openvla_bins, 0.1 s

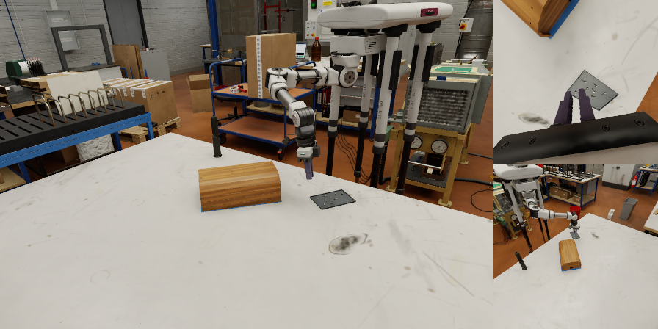R 238 40 1168, 17 92 35, 41 -38 83, 13. Base. Camera 661, -5 -90 -42

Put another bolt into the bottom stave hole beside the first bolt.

143 139 126 127 134 128 30 128 128 128
